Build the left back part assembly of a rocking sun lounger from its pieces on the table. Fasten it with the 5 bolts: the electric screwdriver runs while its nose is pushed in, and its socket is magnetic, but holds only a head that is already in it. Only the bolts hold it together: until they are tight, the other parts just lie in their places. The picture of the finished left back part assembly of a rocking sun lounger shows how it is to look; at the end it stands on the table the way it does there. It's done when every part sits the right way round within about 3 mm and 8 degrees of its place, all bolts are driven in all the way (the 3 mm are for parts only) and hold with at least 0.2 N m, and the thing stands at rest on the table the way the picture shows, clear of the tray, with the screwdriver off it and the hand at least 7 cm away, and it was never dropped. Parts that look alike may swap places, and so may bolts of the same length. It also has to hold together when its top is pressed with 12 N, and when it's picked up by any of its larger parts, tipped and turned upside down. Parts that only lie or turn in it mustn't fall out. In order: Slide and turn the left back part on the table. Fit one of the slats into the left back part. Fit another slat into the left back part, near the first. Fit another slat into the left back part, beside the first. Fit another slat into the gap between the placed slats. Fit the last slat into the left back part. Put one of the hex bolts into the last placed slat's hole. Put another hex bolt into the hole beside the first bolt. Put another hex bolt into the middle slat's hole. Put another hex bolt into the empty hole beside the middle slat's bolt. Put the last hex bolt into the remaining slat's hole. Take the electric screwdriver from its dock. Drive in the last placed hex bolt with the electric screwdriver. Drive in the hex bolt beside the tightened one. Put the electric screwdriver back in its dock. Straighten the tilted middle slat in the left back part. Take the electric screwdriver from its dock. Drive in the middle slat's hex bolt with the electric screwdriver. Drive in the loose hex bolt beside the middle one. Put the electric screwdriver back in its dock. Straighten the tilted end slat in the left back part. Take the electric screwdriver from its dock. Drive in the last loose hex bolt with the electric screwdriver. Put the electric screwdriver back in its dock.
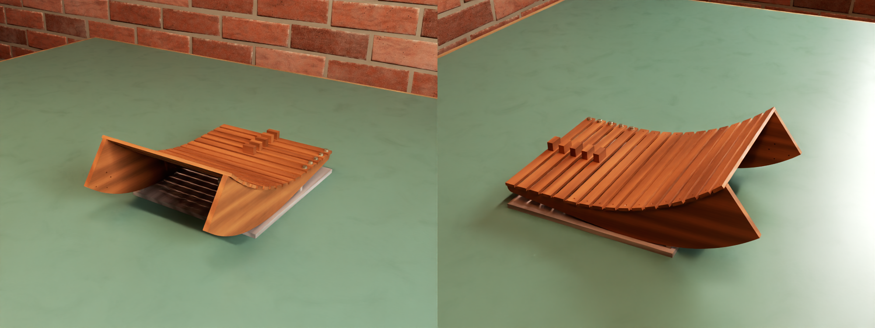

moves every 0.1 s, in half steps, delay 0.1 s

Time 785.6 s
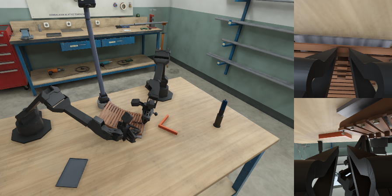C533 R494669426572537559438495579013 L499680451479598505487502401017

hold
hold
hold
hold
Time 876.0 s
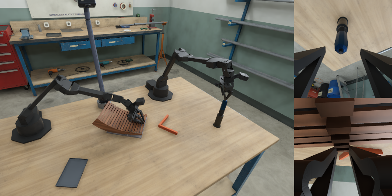C533 R499678449568573488522496598017 L620634462524597499509499600056

hold
hold
hold
hold
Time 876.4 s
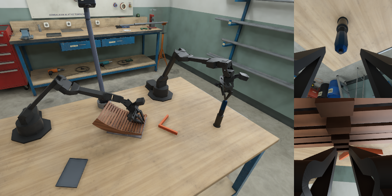C533 R499678449568573488522496598017 L620634462524597499509499600056

hold
hold
hold
hold
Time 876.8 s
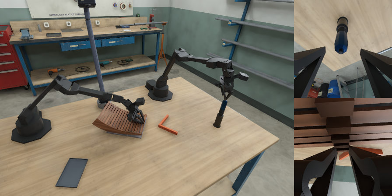C533 R499678449568573488522496598017 L620634462524597499509499600056

hold
hold
hold
hold
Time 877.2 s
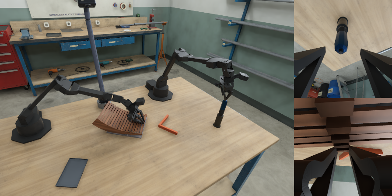C533 R499678449568573488522496598017 L620633462524597499509499600056

hold
hold
hold
hold
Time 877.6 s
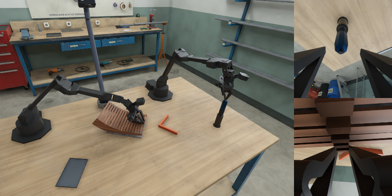C533 R499678449568573488522496598017 L620633462524597499509499600056

hold
hold
hold
hold
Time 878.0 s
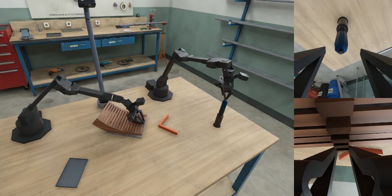C533 R499678449568573488522496598017 L620633462524597499509499600056

hold
hold
hold
hold
